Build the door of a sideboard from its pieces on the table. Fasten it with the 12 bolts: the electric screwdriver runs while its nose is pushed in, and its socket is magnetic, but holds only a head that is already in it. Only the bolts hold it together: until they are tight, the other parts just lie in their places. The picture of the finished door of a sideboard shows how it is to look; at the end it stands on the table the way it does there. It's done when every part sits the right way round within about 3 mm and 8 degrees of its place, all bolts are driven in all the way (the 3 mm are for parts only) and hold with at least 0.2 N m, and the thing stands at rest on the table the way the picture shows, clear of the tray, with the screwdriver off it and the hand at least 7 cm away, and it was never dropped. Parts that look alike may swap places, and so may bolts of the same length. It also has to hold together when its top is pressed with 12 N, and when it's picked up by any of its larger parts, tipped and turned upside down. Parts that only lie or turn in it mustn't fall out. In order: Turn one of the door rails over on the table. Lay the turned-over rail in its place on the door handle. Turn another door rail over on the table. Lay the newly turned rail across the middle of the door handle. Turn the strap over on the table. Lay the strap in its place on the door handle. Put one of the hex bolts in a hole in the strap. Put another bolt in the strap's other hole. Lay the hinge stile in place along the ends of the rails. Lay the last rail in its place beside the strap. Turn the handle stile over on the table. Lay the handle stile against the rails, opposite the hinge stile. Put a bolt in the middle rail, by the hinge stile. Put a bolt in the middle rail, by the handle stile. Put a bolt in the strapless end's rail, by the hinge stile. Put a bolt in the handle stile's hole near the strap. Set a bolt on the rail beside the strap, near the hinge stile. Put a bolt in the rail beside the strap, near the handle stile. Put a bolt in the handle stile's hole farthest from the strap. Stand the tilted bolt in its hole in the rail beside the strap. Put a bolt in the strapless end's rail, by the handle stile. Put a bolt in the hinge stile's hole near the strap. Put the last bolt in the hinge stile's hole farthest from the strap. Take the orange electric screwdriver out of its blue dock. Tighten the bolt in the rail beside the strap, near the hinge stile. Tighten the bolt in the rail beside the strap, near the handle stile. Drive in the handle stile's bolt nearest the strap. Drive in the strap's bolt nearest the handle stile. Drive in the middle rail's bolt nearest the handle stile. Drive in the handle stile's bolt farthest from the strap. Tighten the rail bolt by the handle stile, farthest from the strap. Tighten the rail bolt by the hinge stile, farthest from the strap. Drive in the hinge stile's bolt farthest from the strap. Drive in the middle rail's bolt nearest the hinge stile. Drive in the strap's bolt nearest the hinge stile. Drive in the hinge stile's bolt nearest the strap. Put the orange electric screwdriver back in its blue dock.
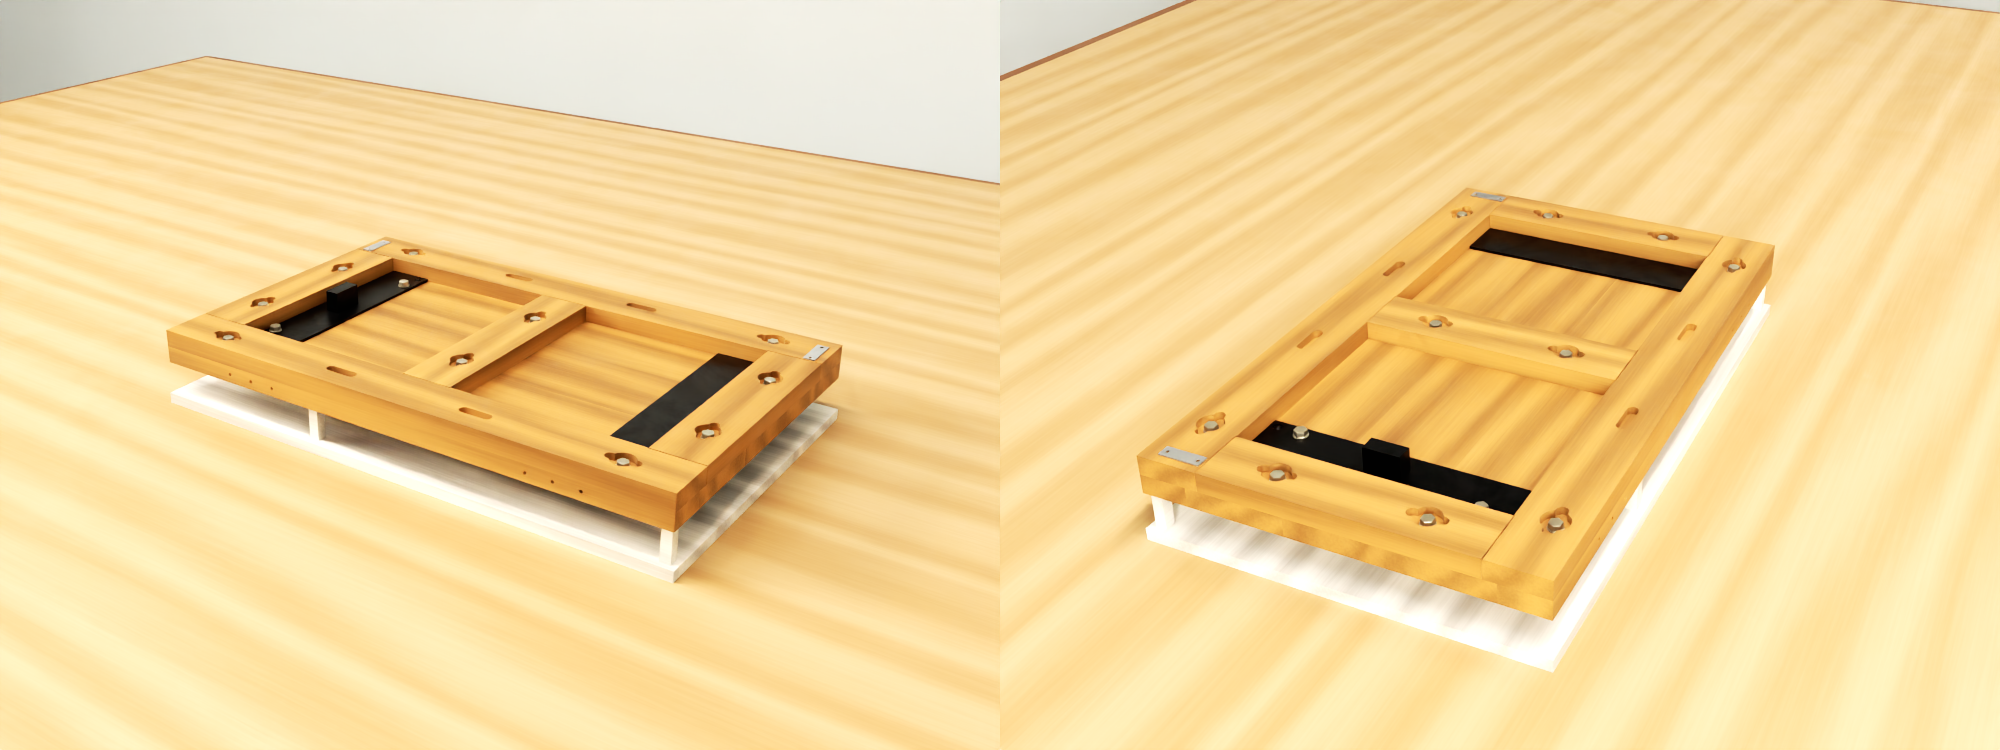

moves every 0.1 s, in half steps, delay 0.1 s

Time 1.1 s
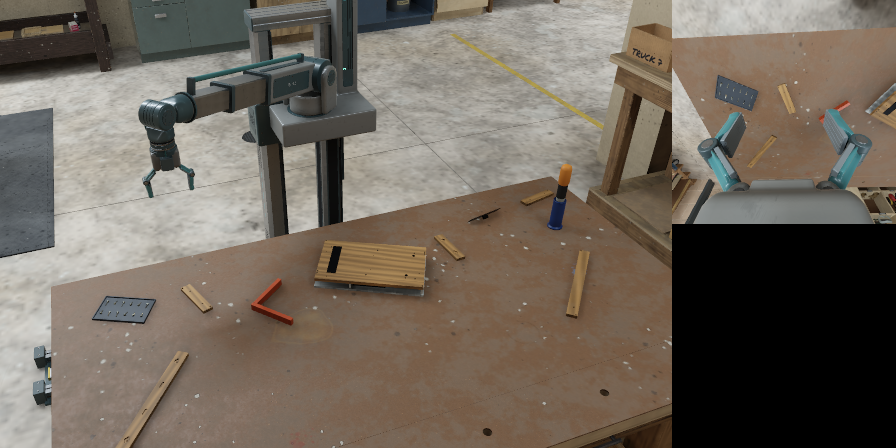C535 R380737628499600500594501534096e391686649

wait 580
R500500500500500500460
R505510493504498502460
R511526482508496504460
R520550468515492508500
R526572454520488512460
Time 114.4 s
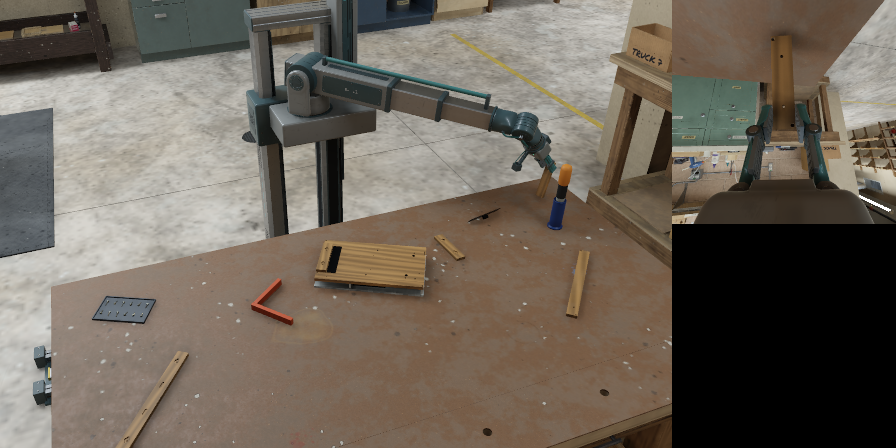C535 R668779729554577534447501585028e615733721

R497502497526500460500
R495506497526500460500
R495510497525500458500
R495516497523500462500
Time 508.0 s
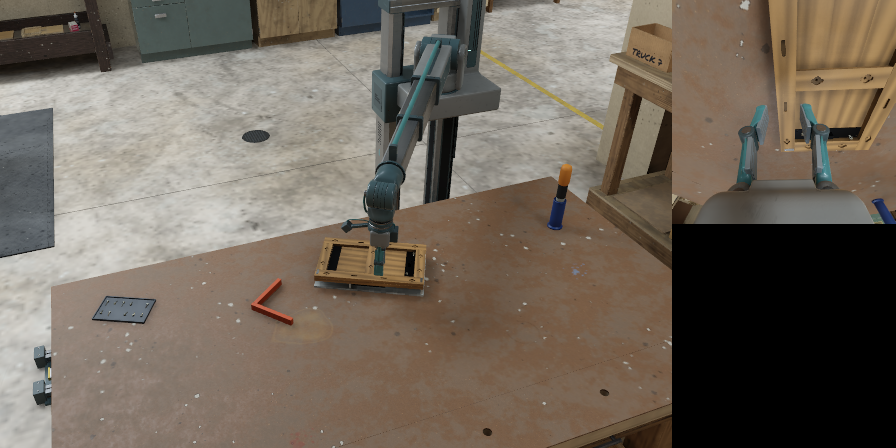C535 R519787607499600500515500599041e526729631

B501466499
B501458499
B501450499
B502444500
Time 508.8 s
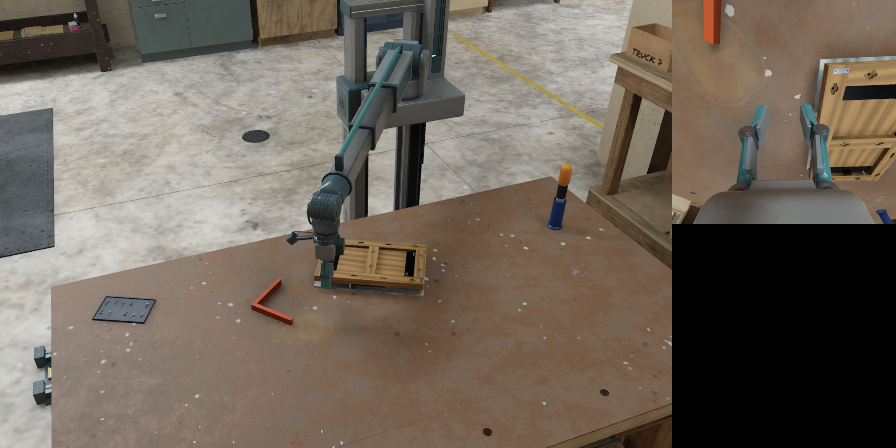C535 R481787594499600500515500599041e492729619

B502426499
B502426499
B502426499
B503428499
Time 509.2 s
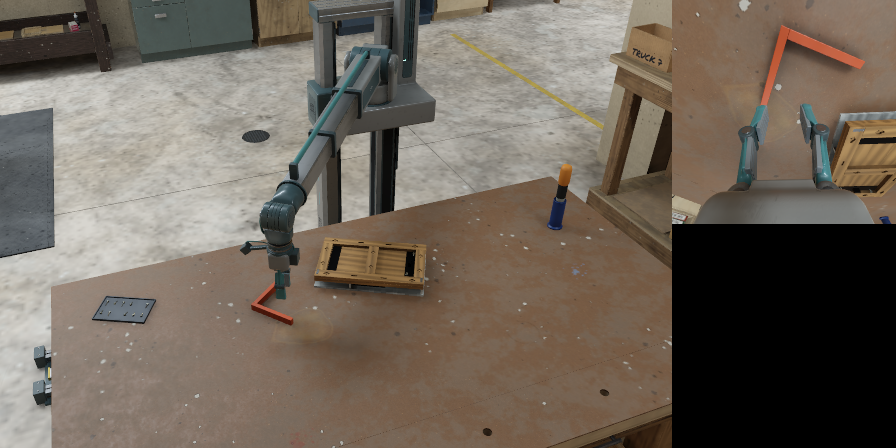C535 R448787582499600500515500599041e455729606

B503430500
B502434500
B502439499
B502445499
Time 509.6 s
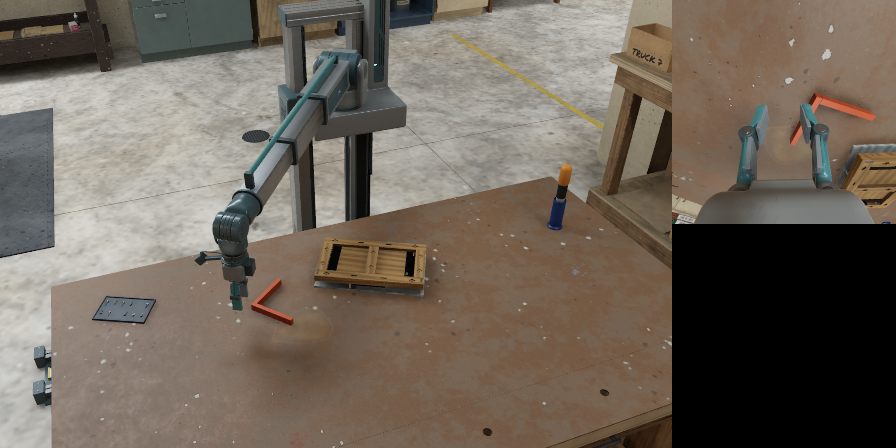C535 R425787574500600500515500599041e435729599

B501452499
B501459500
B502467500
B501475500
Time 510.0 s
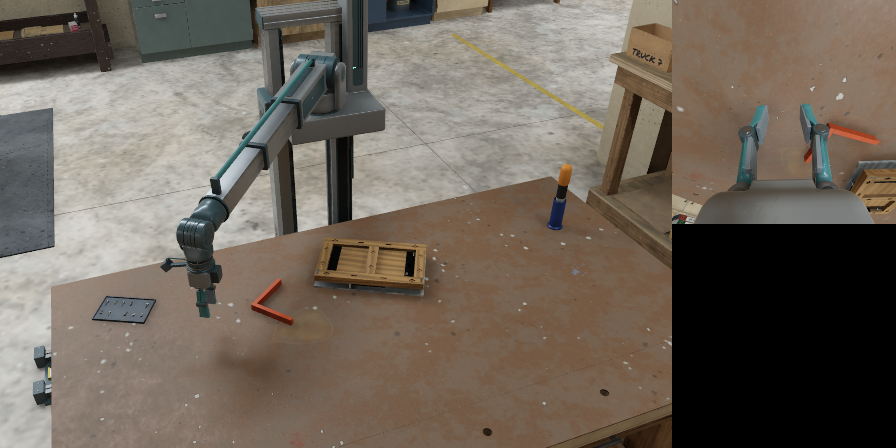C535 R406787568500600500516500599041e415729592

B500484500
hold
hold
hold
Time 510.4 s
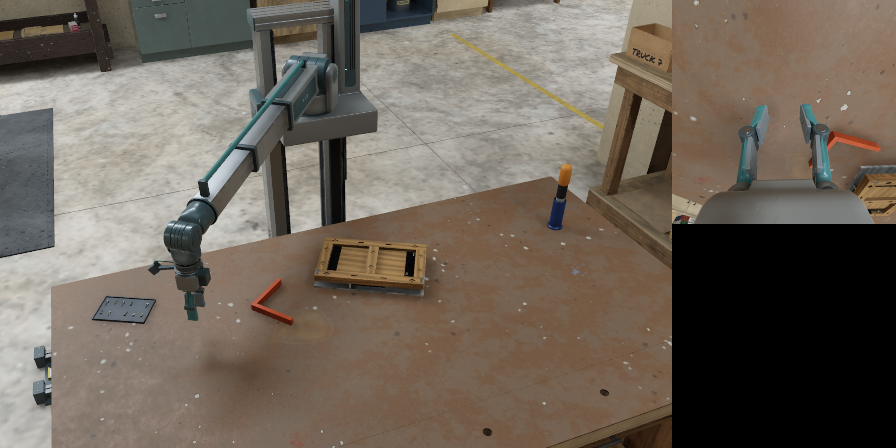C535 R401787565500600500516500599041e408729589

hold
hold
hold
hold
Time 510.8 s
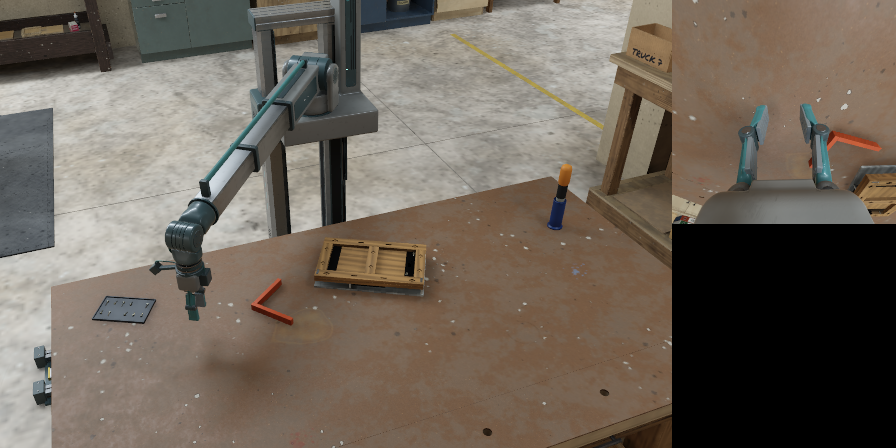C535 R401787566499600500516500599041e409729589

hold
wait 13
R500500500500500500470
R485502504500510500500
R464504510500522500500
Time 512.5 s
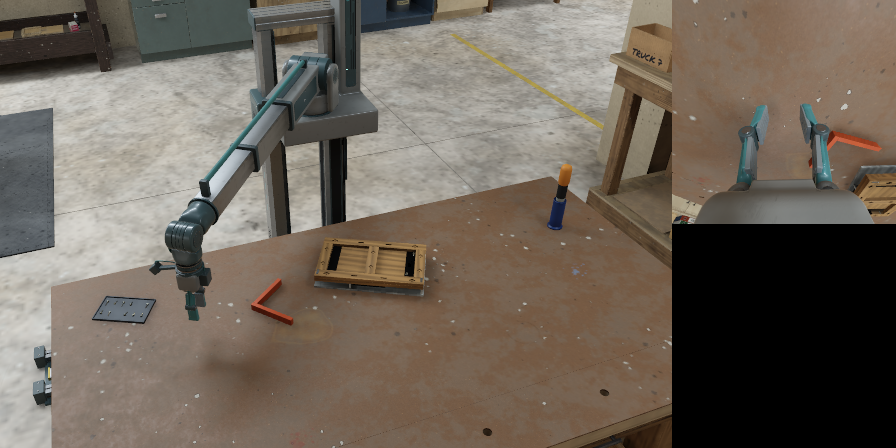C535 R401787566499600500516500599040e409729589

R442506518500536500500
R430508526500544500500
R428510527500546500500
R427512528500548500500
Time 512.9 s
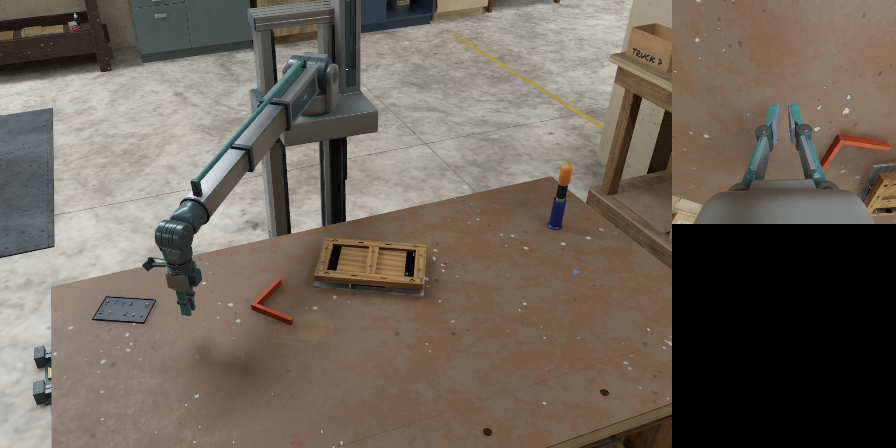C535 R393788568500600500532500595011e401730591

R426512524500548500500
R427512522500548500500
R427510522500548500500
R429510524500548500500
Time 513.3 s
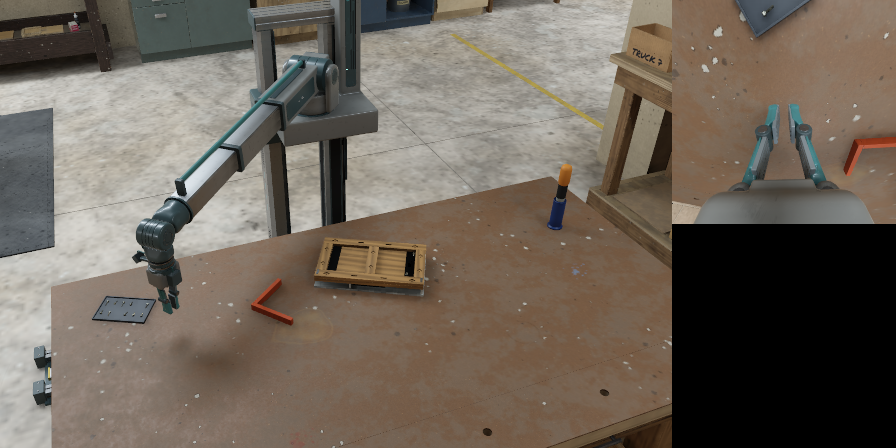C535 R379790573500600500560500580011e387732596

R425508527500548500500
R427508528500546500500
R427510528500546500500
R428510527500546500500
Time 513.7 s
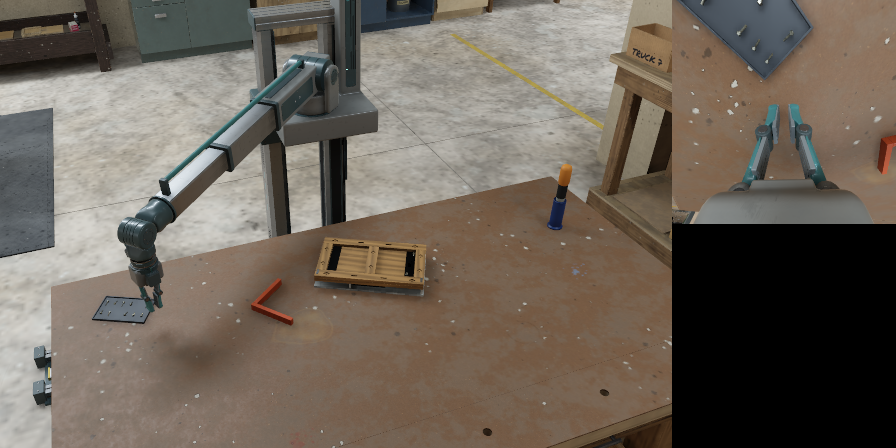C535 R368791577500600500578500563011e379733599

R428510527500548500500
R428510527500548500500
R431508527500548500500
R431508527501548502500
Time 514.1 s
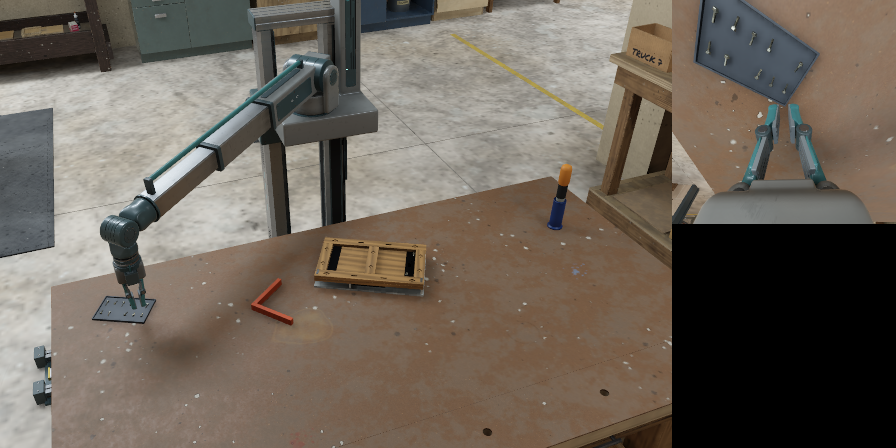C535 R356793581500600500592500539011e368735603

R433506526501548502500
R428508527500548500500
R428512527500546500500
R430520526500544500500
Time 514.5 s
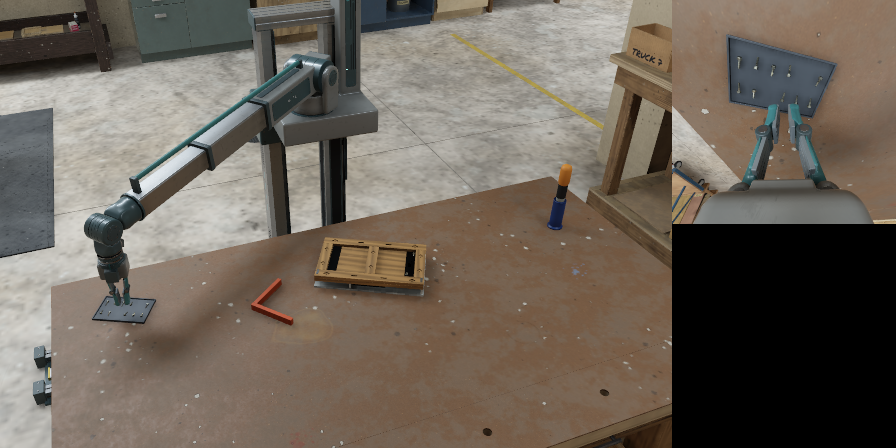C535 R343794586500600500600500508011e354736608

R446530520500534500500
R466538513500522500500
R485534507
hold
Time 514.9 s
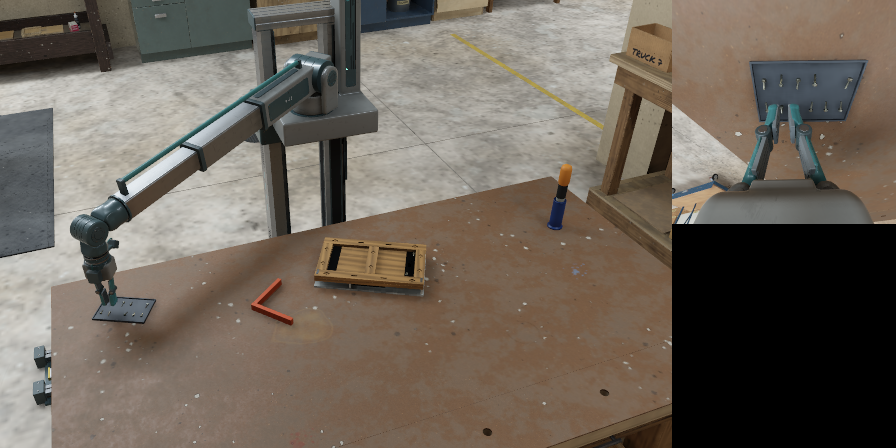C535 R335798589500600500599500490011e348740610

hold
hold
hold
hold
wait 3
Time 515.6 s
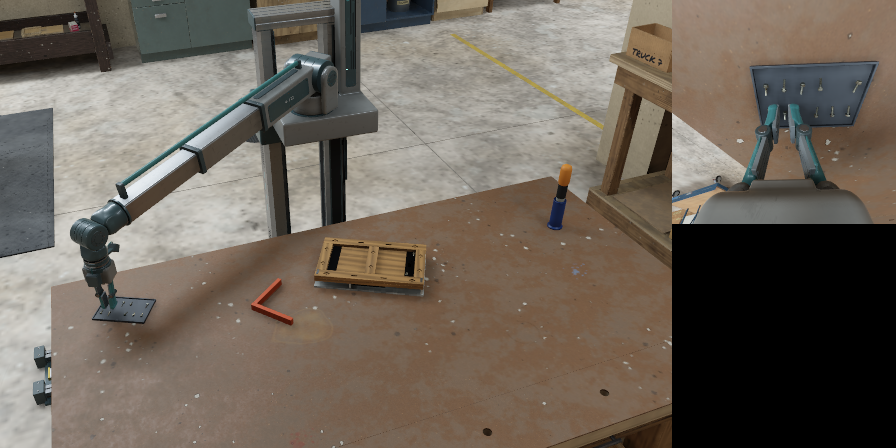C535 R334801590500600500599500489011e348742610

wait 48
R500500500500502500500
R500506497498506501500
R502514496498512501500
R502518496501514502500
R502516499
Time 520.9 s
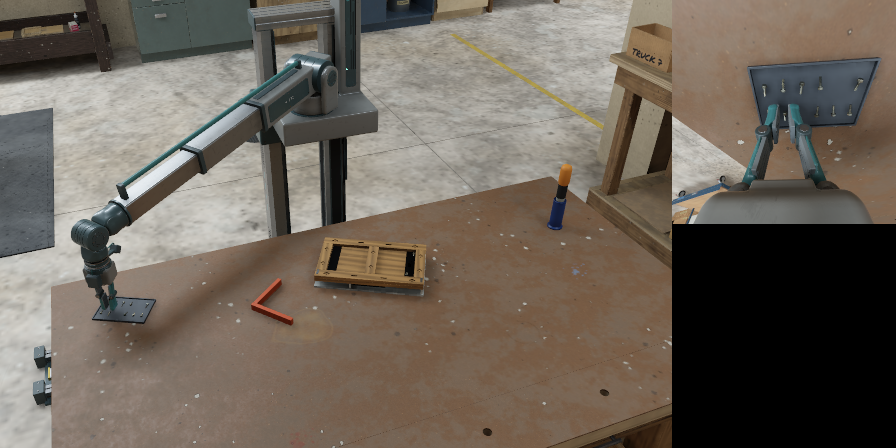C535 R334803589500600499599500483011e348744610

R500514500
R500514500
hold
R500506500
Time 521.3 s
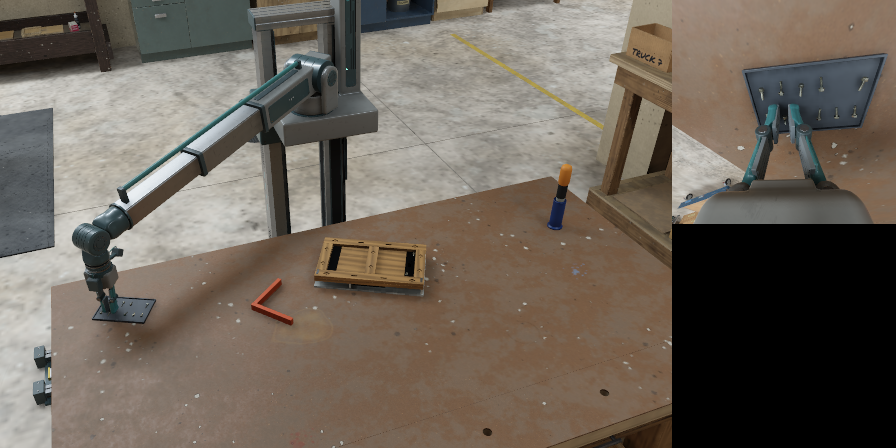C535 R334805589499600500598501482011e348746609

hold
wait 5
R500502500500500500494
R500502500500500500494
R500502500500500500494
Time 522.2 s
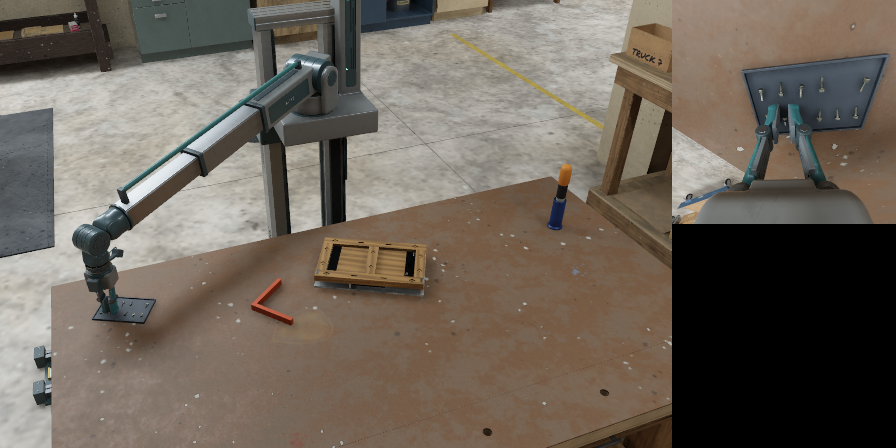C535 R334805589500600500598500482011e348746610

R500502500500500500493
hold
hold
hold
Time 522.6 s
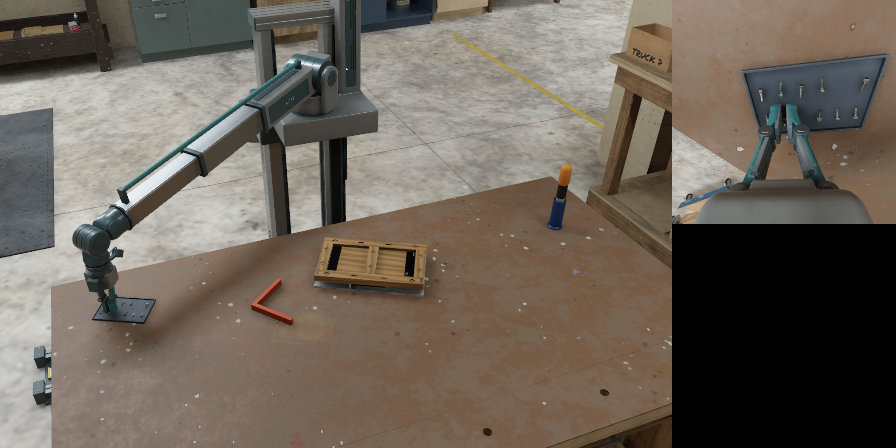C535 R334805589500600500598500482006e348746610

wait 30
R500500500
R499484498
R502464499
R524456506504492507500
R557464517506480516500
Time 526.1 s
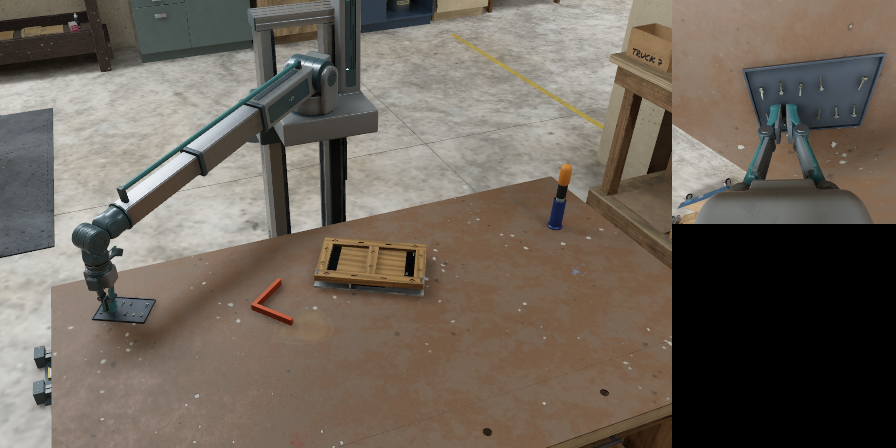C535 R334803589500600500598500482006e348744609

R586478527509470523500
R601486532513466528500
R608488531513466528500
R612488530515466530500
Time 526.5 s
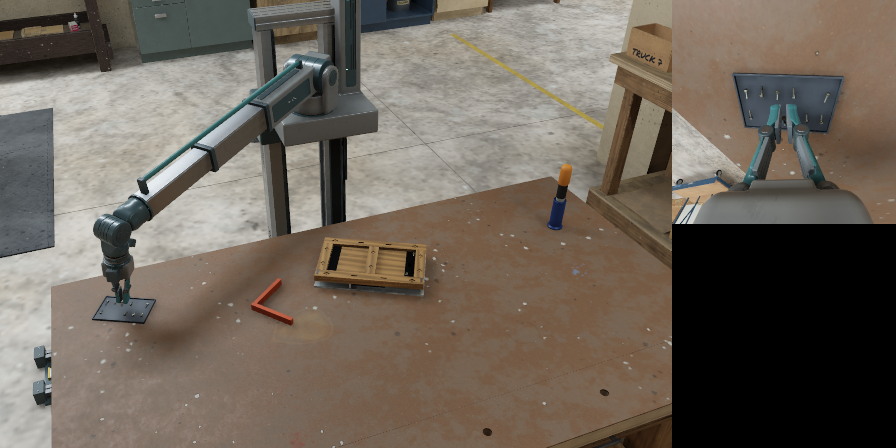C535 R346798593488599504599512496006e365740612

R615490531513464528500
R614492532513464528500
R612492533513464528500
R609490533513464528500
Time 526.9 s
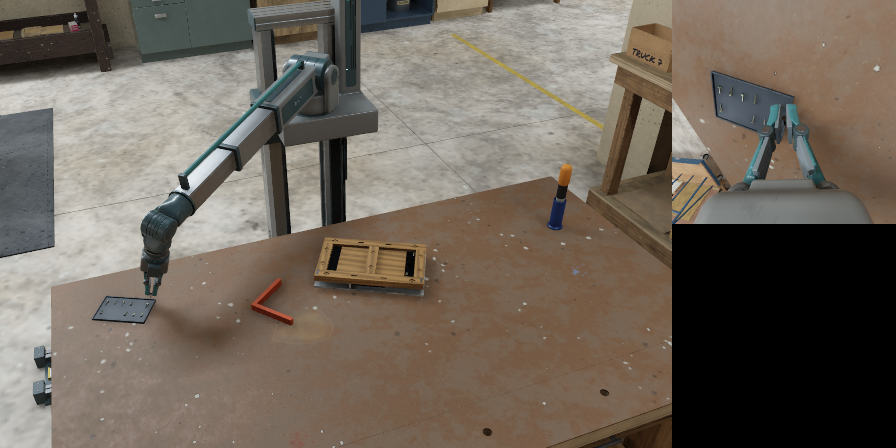C535 R365796598471595507594528518006e392740617

R610490530512464529500
R613490528512464529500
R613494528513466528500
R611494529513466528500
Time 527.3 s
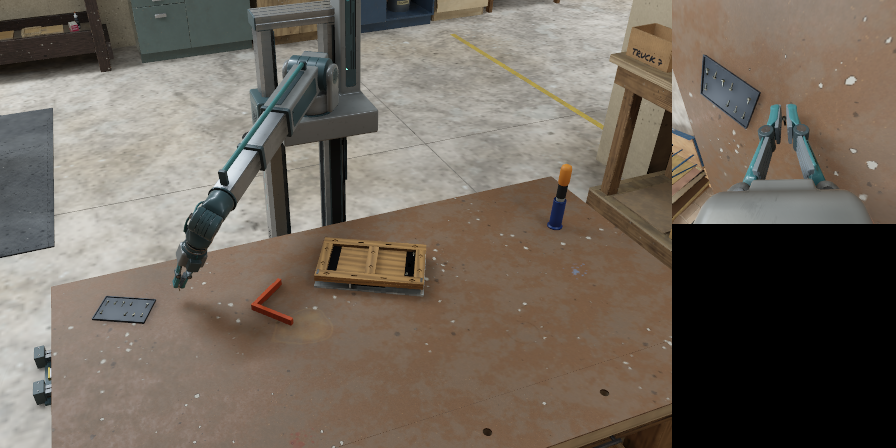C535 R387794604451587505580543541006e424742626

R607494530513466528500
R605494531513464528500
R608494531513464528500
R612494530513464528500
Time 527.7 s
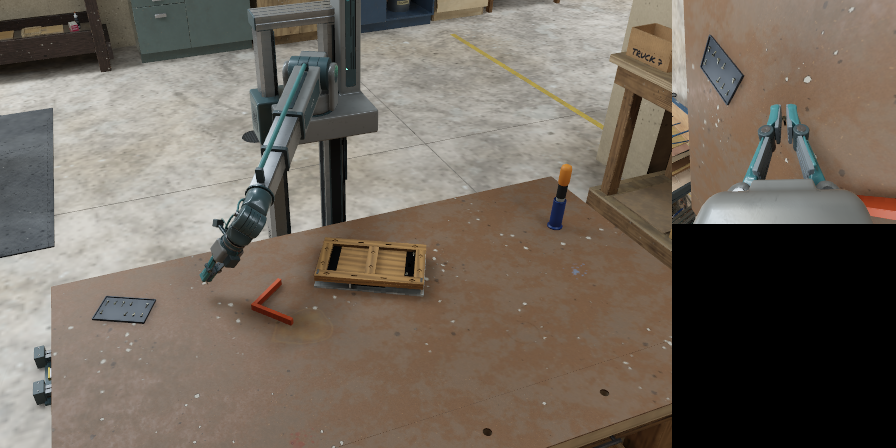C535 R403793608438579501565550558006e441745632

R614492529512464529500
R617492529512464529500
R615488531513464528500
R615486533513464528500
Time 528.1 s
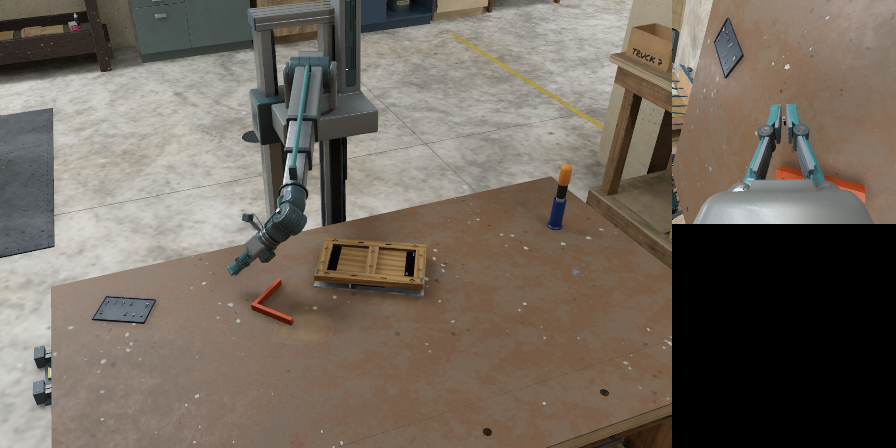C535 R422792614426567492542554573006e464749643

R612488533513464528500
R611490529513464528500
R613492528513464528500
R615494531513466528500
